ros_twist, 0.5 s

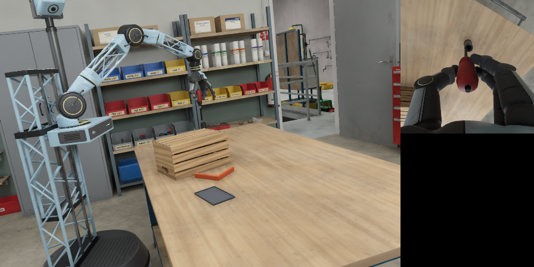R 682 547 1048, 2 2 -100, 77 63 2, 26, tips 0 -28 175, 30 14 177, 0 22 178, -30 95 176. Base. Camera 860 -1593 1250, -10 97 -20, 99 7 -13

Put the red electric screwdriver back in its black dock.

twist: {linear: {x: 0.006, y: 0.020, z: -0.015}, angular: {x: 0.00, y: -0.01, z: 0.00}}
gripper: {position: 0.011}
thumb: {thumb_x: 0.000, thumb_y: 0.000, thumb_z: 0.000}
index: {index_x: 0.000, index_y: 0.000, index_z: 0.000}
middle: {middle_x: 0.000, middle_y: 0.000, middle_z: 0.000}
ring: {ring_x: 0.000, ring_y: 0.000, ring_z: 0.000}
cmd_vel: {linear: {x: 0.000, y: 0.000}, angular: {z: 0.000}}
